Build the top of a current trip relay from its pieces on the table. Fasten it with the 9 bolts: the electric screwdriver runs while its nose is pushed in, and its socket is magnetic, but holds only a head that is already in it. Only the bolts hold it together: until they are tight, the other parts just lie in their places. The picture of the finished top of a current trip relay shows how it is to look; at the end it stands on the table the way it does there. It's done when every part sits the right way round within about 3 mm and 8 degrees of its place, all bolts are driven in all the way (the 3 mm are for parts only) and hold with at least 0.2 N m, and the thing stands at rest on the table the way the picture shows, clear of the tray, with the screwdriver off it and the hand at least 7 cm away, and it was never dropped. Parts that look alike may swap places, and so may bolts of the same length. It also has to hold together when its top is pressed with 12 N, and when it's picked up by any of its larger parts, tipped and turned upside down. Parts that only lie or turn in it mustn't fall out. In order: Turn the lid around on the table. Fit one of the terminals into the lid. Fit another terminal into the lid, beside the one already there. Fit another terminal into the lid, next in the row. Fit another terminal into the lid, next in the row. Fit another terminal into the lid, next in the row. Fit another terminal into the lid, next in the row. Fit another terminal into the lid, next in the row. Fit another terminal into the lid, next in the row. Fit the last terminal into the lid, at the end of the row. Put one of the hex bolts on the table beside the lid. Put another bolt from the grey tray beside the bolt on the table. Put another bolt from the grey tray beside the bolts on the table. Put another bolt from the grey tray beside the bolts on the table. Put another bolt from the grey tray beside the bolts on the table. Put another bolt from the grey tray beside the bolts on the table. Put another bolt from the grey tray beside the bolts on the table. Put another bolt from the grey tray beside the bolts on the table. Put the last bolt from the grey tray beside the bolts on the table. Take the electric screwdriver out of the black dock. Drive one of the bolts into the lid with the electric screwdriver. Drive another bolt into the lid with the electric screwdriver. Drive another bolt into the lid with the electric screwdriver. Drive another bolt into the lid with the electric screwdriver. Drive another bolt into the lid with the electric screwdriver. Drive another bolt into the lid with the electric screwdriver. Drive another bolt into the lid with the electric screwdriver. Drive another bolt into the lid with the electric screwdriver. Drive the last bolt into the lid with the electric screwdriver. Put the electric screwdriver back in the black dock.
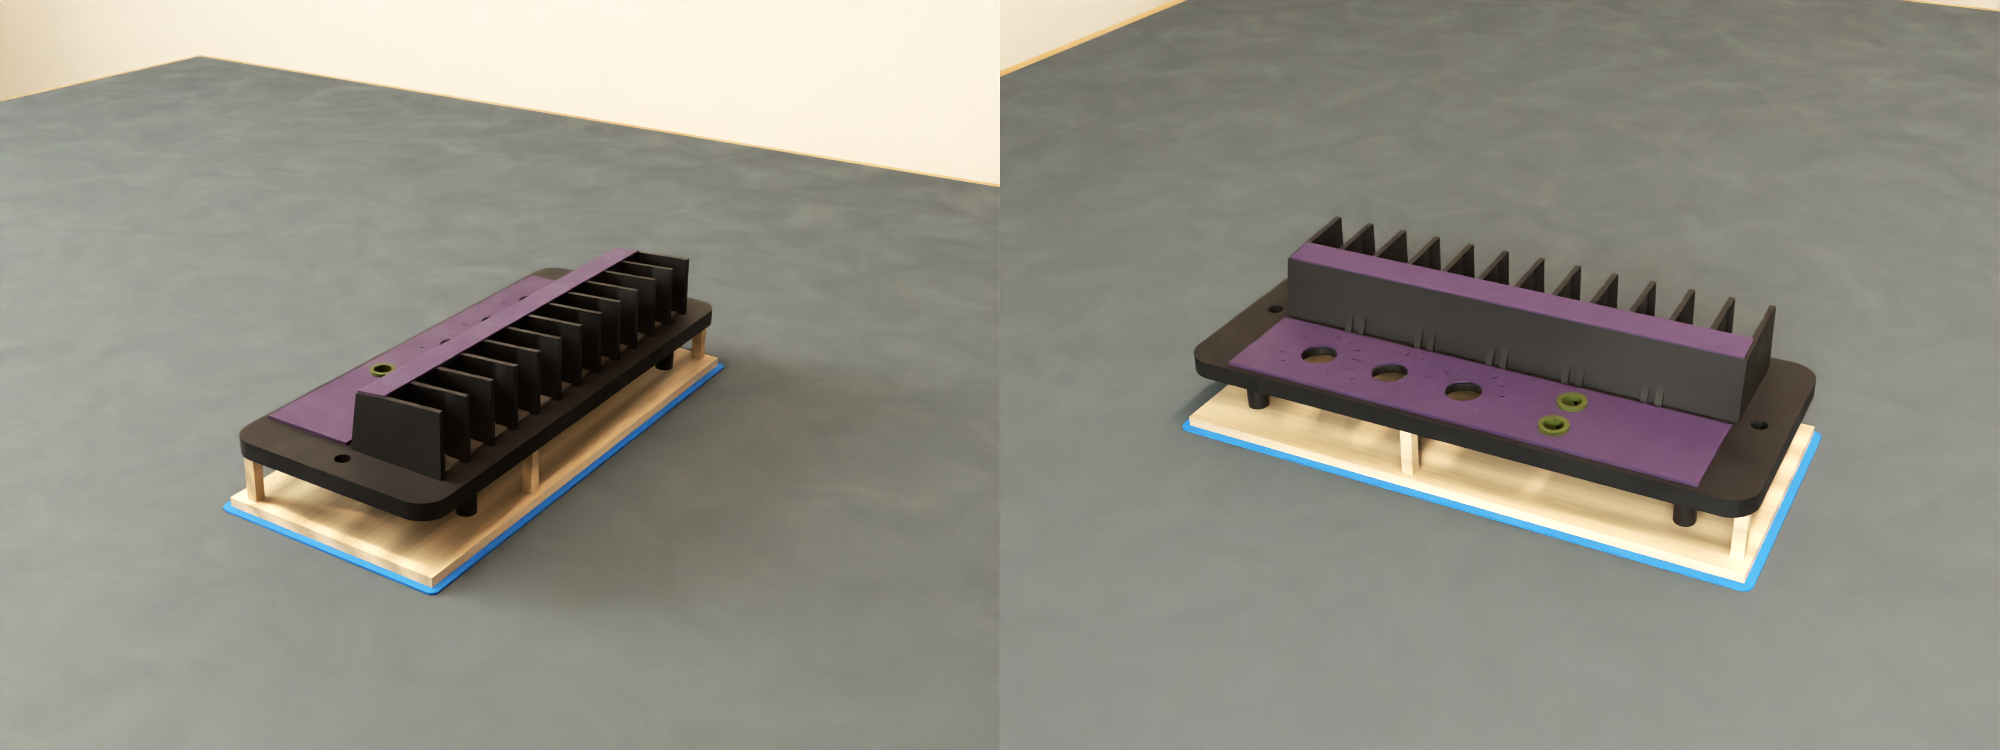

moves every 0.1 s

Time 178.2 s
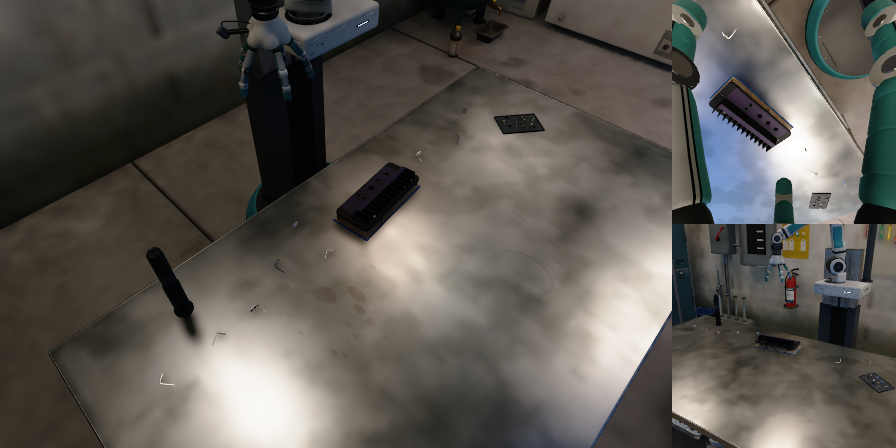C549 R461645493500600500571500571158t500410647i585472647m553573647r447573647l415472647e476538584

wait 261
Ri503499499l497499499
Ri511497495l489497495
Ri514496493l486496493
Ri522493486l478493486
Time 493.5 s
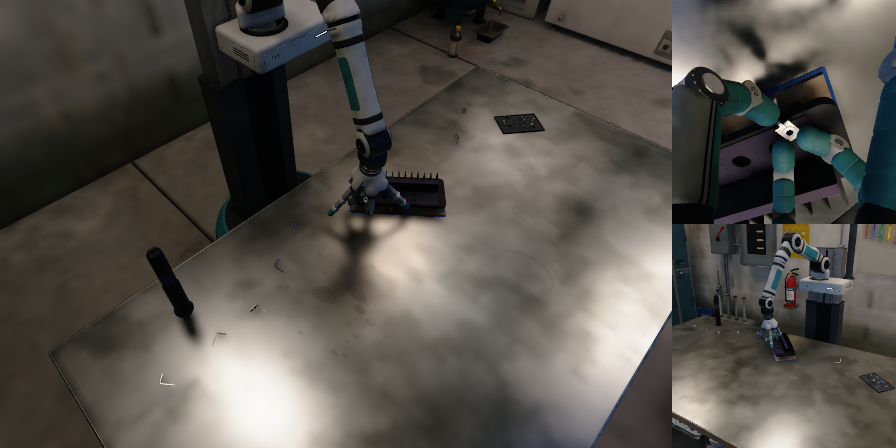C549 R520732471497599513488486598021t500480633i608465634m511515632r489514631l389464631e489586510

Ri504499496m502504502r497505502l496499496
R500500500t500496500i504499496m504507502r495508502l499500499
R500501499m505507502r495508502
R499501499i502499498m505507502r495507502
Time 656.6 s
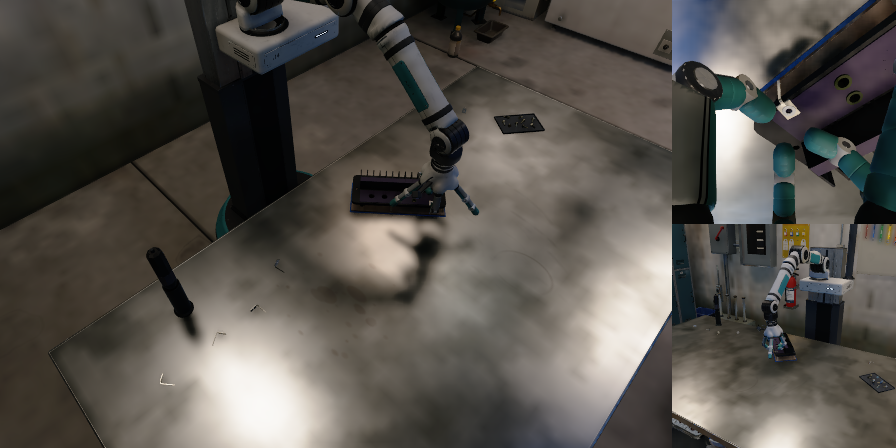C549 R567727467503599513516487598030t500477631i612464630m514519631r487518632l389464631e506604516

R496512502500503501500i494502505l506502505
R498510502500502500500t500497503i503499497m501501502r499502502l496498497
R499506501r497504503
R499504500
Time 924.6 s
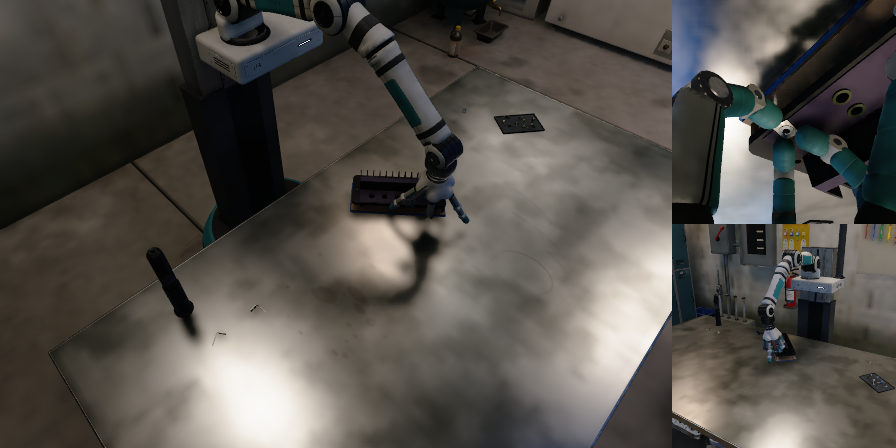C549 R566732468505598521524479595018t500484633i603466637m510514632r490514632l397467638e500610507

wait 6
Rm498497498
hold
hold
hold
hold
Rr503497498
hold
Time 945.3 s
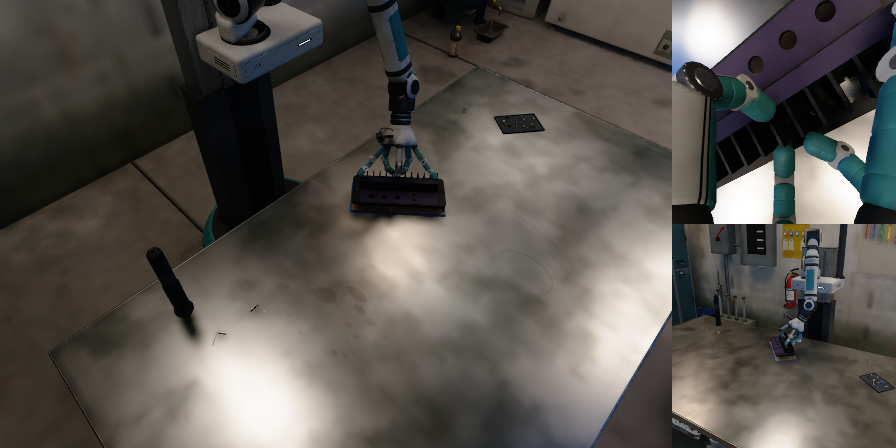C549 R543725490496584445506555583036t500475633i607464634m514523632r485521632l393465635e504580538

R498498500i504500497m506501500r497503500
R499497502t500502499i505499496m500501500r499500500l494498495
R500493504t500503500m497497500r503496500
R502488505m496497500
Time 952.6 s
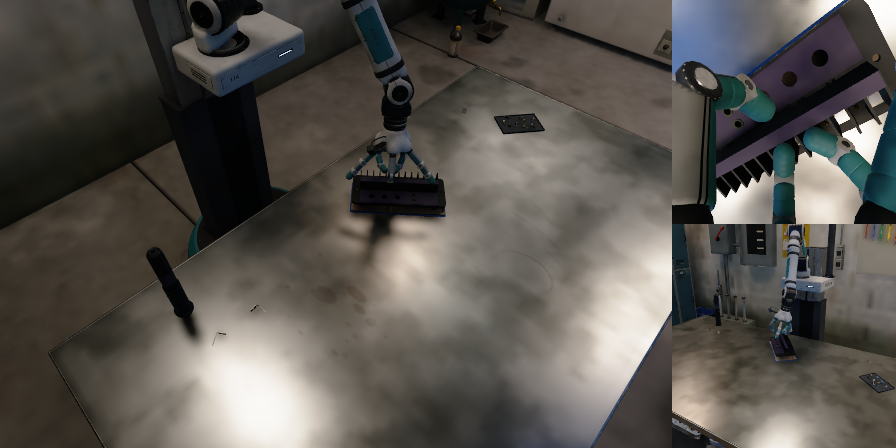C549 R534715477498597476508524597032t500476633i612463629m514519633r486520633l388463629e483572519

B502460499
B501474499
hold
hold
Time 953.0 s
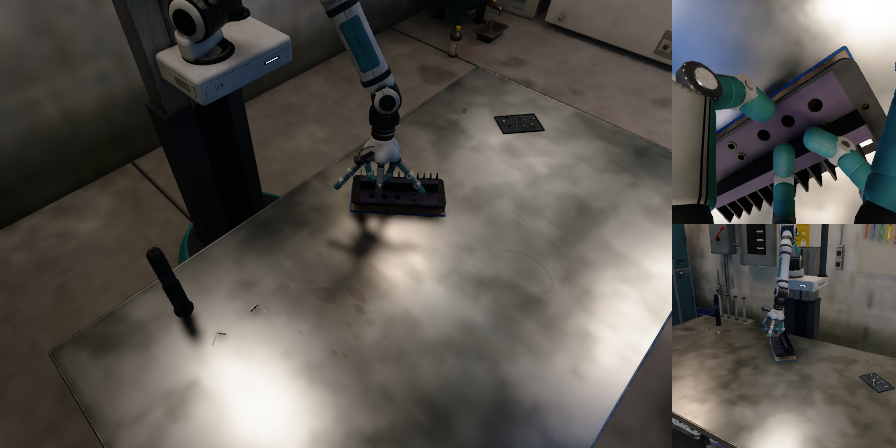C549 R528716470498597477508524597032t500476633i613463629m514519633r486520633l388463629e475572510

hold
hold
hold
hold
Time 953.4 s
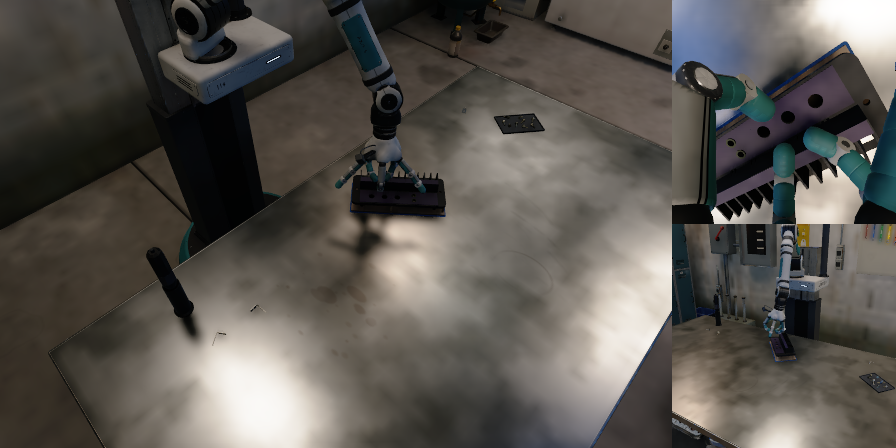C549 R529716471498597476508524597032t500476633i613463629m514519633r486520633l388463629e476572510

hold
hold
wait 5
R496499497
R492499492
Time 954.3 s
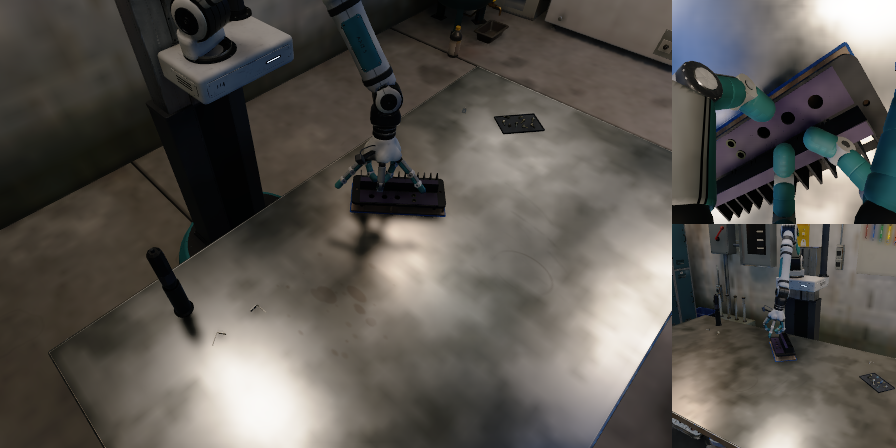C549 R529716471498597476508524597032t500476633i613463629m514519633r486520633l388463629e475572510

R485499484501500500500
R477500474502501499500
R470501465502501499500t500501500m499499500r500499500
R466501460503501500500t500503498i498501502m498497498r502497498l502501502
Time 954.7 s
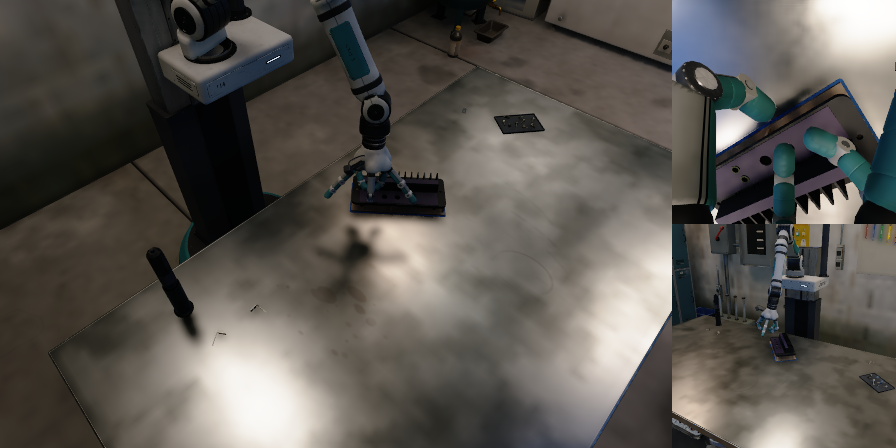C549 R520716460498598478509522597032t500476633i613463629m514519633r486520633l388463629e471571503

R465501458503501500500t500506497i494502505m496495497r504495497l505502504
R464501459502501499500t500507496m496494496r504494496l506502505
R463501460502501499500i494502505l506502505
R463501460502501500500t500497502i505498496m502503502r498503502l496499497
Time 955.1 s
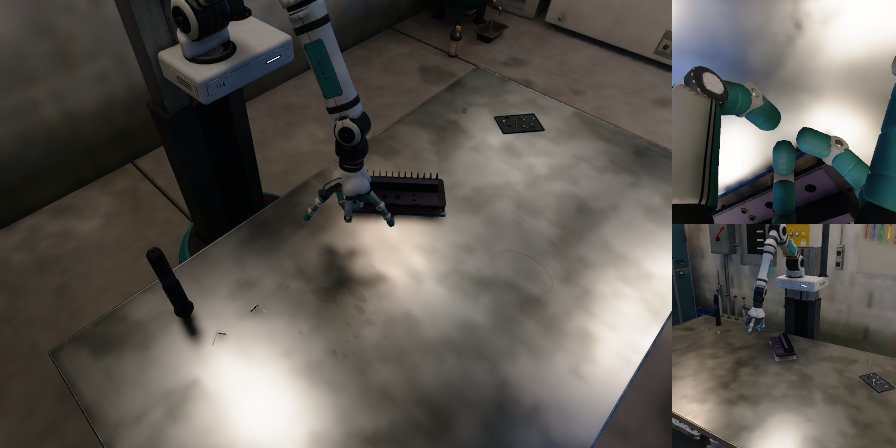C549 R508717445498598482510518598020t500482629i608465634m510515630r489515630l392465633e463571492

R464502459502501500500t500496503m502503503r498503503
R465501459502501500500t500498502i503499497m501501502r499502502l496499497
R466501460502501500500t500503499i498501502m498497499r502498499l504501503
R467502461502500500500t500507497i494502505m496495497r504495497l506502505
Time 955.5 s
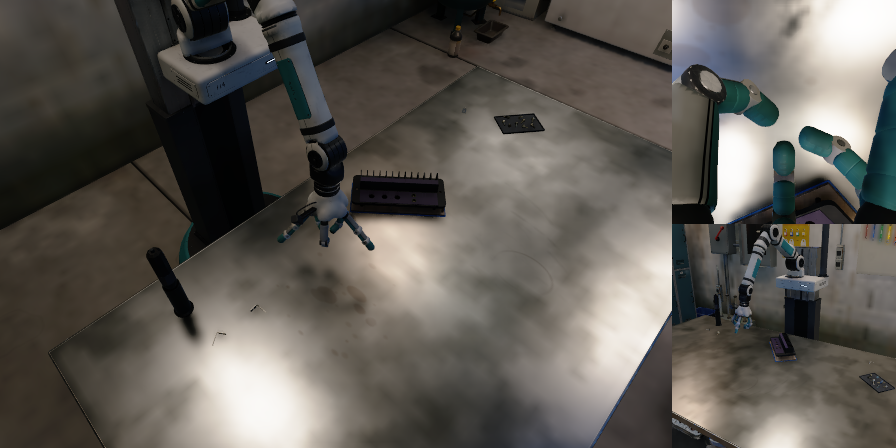C549 R492718425498599486511514598023t500480631i609464632m511515632r488516631l389464631e455574482

R467504461502501499500t500505497i494502505l506502505
R466503460502501499500t500497502i504499496m502502502r499502502l495498496
R465501459503501500500t500496504i507498494m502503503r498503503
R466499459503501500500t500498502i506498495m501501502r499502502l496498496
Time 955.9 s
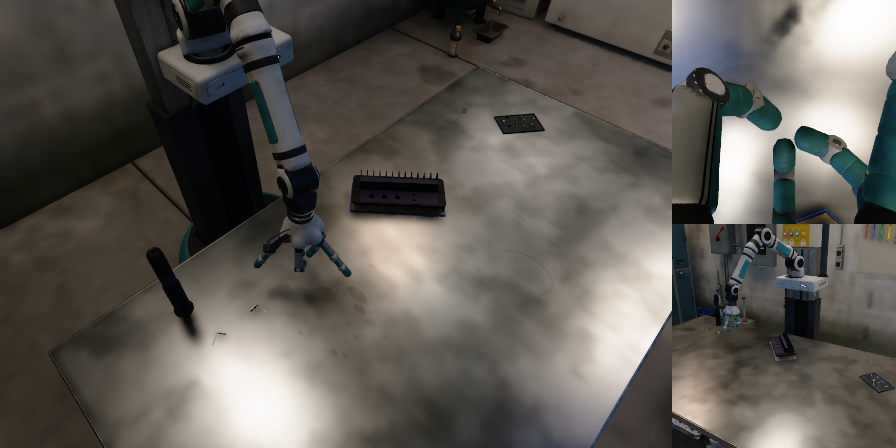C549 R478719407499600491512509599020t500482631i609465632m510514631r490515631l389464631e447580472

R465500458502501500500t500503499i498501502m498498499r501498499l501500501
R464500458502501500500t500506496i494502505m497495497r503495497l505502505
R464500459502501500500t500509494i493502506m495493494r505493495l505502504
R464502460502501499500t500510493i494502505m494492493r506492494l506502505
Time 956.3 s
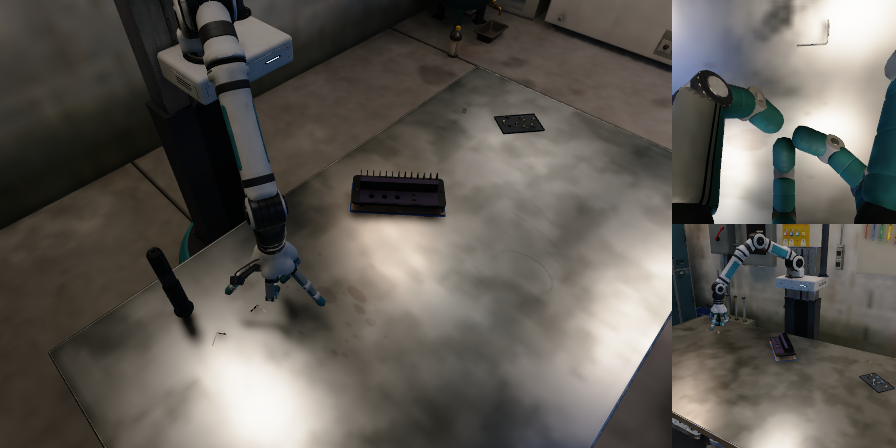C549 R465720391499600494513506599014t500485630i608465634m509512630r491513630l392465634e438588463

R464502461t500507496i494502505m496494496r504494496l506502504
R465499460502501500500t500503500i494502504m497497499r503497499l506502504
R467498461502501500500t500491508i506498495m503507506r497506506l493498494
R468500464502501500500l490497491
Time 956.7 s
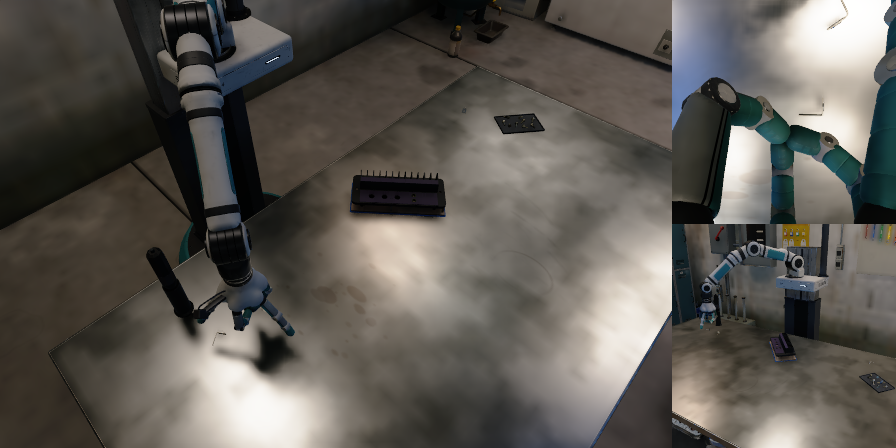C549 R449720372500600499515501599002t500492627i601467639m506507628r493508628l399467639e430601456

R474501471l489496491
R482501480500500500500i506498495
R490500490500500500500i504499496m501501501
Ri503499497l499500499
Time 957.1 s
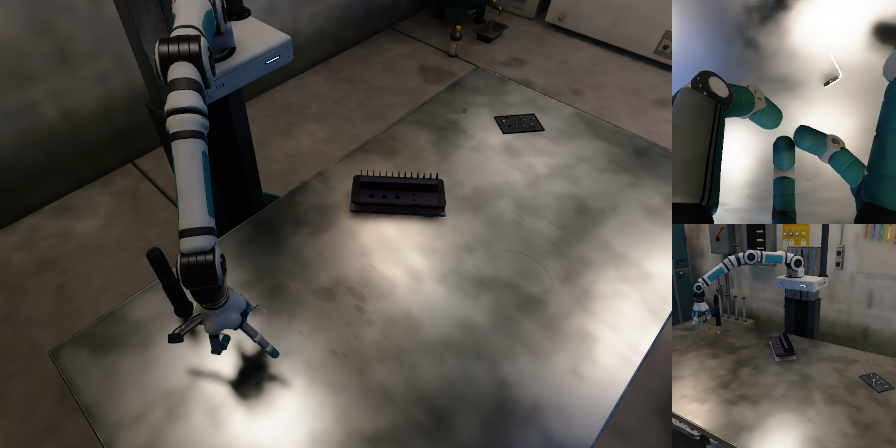C549 R441721362500600500515500599016t500484632i610464631m509513632r491513633l388463629e426613452

R500499500i503499497
hold
R500499501
hold
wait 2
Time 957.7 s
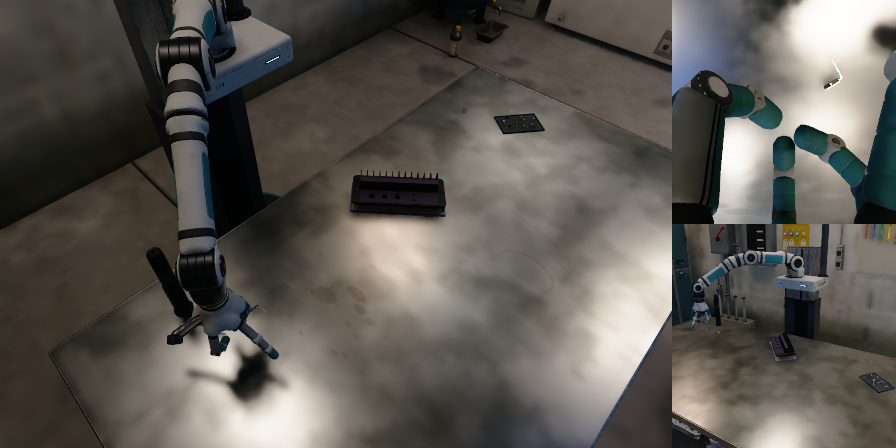C549 R441721362500600500515500599016t500484632i611464631m509513632r491513633l387463629e426613452

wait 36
R499500503
R496505505
R491512509500499500500
R486521515
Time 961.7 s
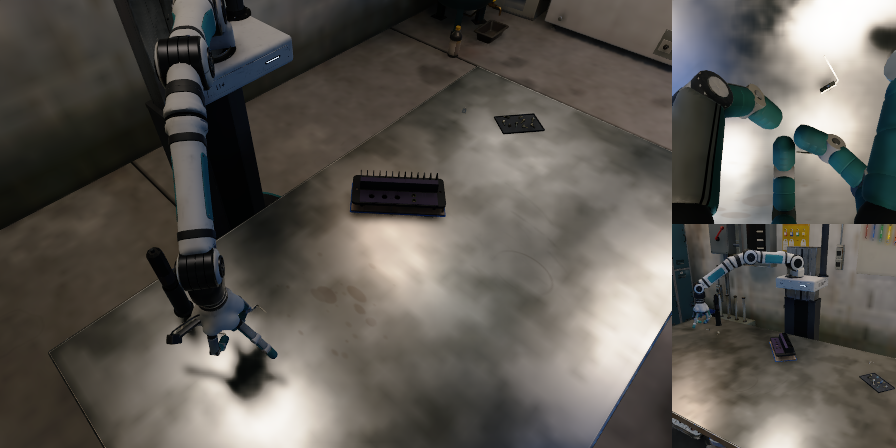C549 R439724363500600500515500599016t500484632i611464631m509513632r491513633l387463629e425613452

R483527518500498500500
R482530519
R485528516500499500500
R490522512500499500500
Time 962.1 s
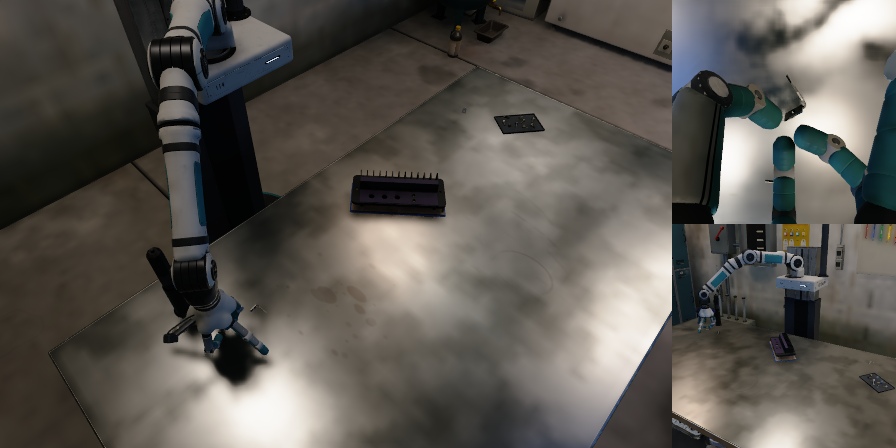C549 R432736370500600501513499599016t500484632i611464631m509513632r491513633l387463629e422613452

R495514507
R499507503
R501503502
hold
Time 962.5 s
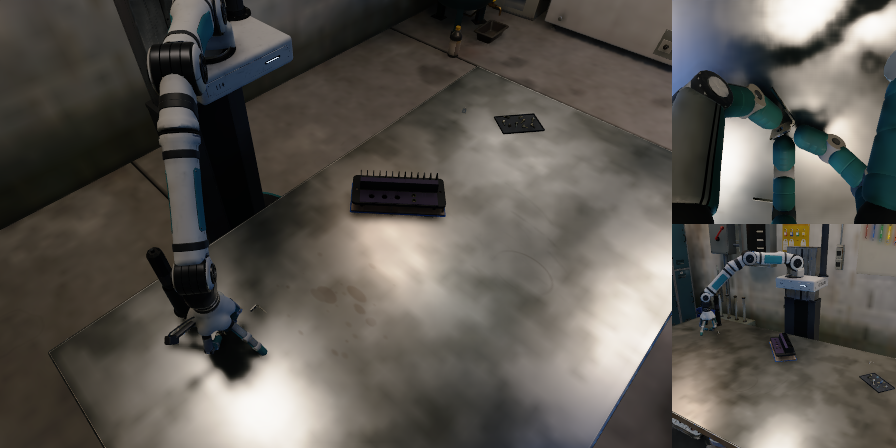C549 R431741372500600501512499599016t500484632i611464631m509513632r491513633l387463629e421615451

R500499501
Rt500501500i501499498m500499500r501499500
Rt500504500m498496500r503496500
Rt500505500m497496500
Rt500505500m497496500r503496500
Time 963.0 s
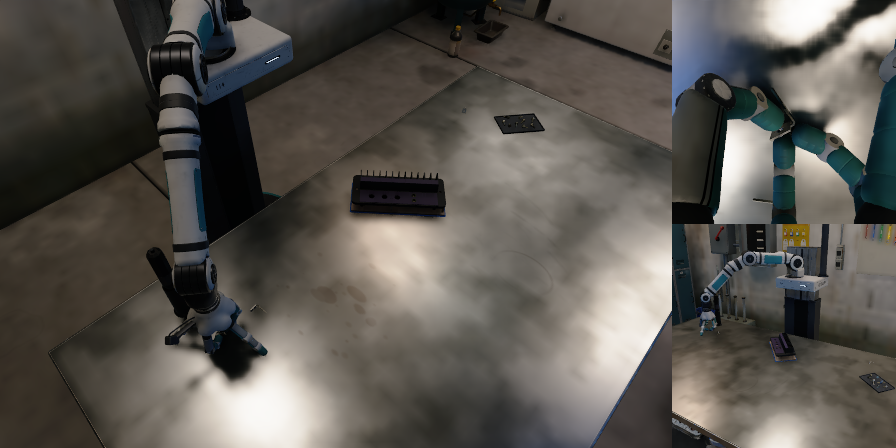C549 R431741371500600501512499599010t500487633i609464633m508511633r492511633l387463629e421616451

Rt500505500m497496500r503496500
Rt500505500i504499496m497496500r503496500
Rt500505500m496496500r504495500
Rt500501500m495495501r504496500
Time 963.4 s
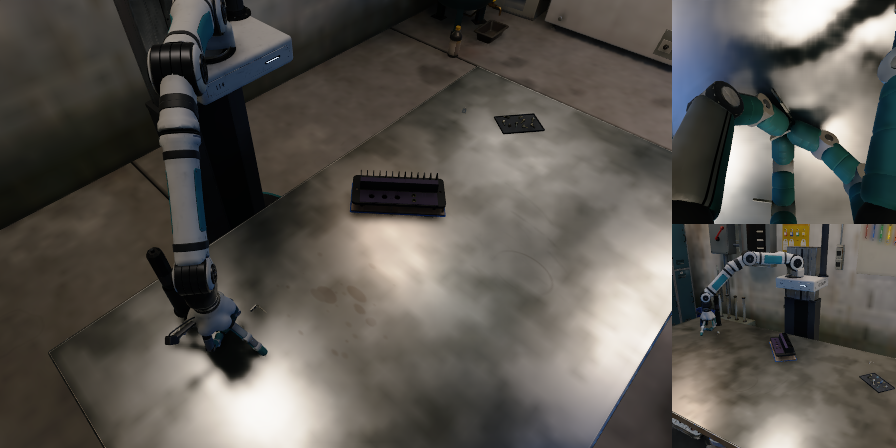C549 R431741372500600501512499599003t500492633i609464633m507507634r494508634l387463629e421616451

Rt500501498i504499497m497498497r502498497l501500501
Rt500503496i501500499m497497495r503497495l505501504
Rt500504496i497501503m497498494r504497494l506502505
Rt500505497i494502505m498497497r503496496l506502505
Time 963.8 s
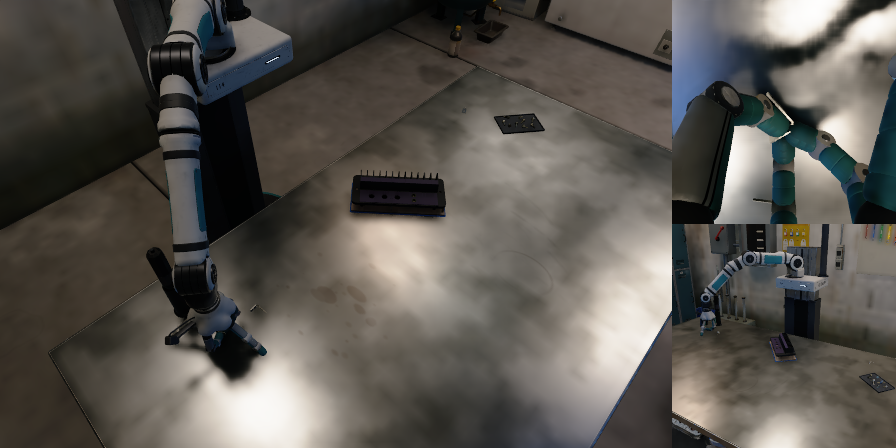C549 R431741371500600501512499599000t500492632i610464632m505506633r495507633l389464631e421616451

R500498501t500504498i494502505r503496497l506502505
R500496501i494502505m498498498l506502505
R500496501i494502505m498498498l506502504
R500495502i494502504r503496496l506502504
